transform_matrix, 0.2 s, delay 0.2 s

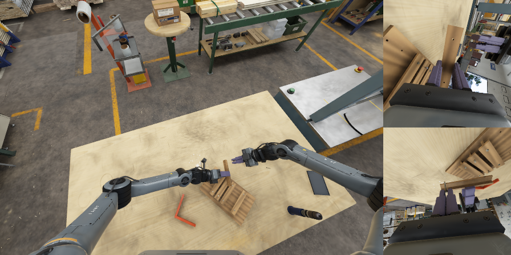R 376 -258 150, -7 65 -76, -100 -10 1, 6. L 306 -208 110, 9 -91 -41, 3 -41 91, 28. Base. Head 0 64. Camera 222 0 930, 44 0 -90, 0 -100 0
right matrix: 0.069 -0.995 -0.069 0.376 -0.754 -0.097 0.650 -0.258 -0.653 0.007 -0.757 0.150; gripper: 0.006
left matrix: 0.996 0.033 0.089 0.306 0.095 -0.410 -0.907 -0.208 0.006 0.911 -0.412 0.110; gripper: 0.028
base: 0.000 0.000 0.000
head: 0.002 1.118

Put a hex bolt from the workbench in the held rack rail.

right matrix: 0.080 -0.994 -0.081 0.368 -0.705 -0.113 0.700 -0.189 -0.705 0.001 -0.709 0.165; gripper: 0.000
left matrix: 0.995 0.033 0.089 0.306 0.095 -0.410 -0.907 -0.208 0.006 0.911 -0.411 0.110; gripper: 0.000
head: 0.004 1.118
